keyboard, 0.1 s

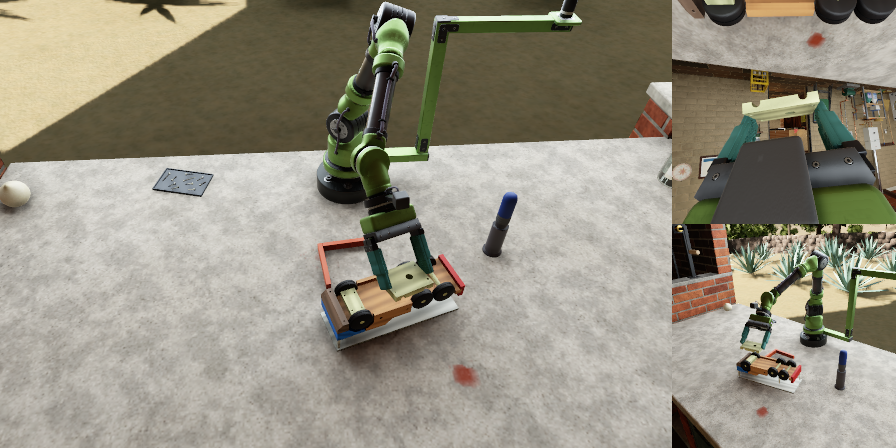R 132 698 553, 30 65 -69, 87 11 48, 83. Camera 1685, 0 71 70, 100 -1 0

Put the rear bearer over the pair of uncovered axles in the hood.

> d13 f8 w15 e1 l1 x10
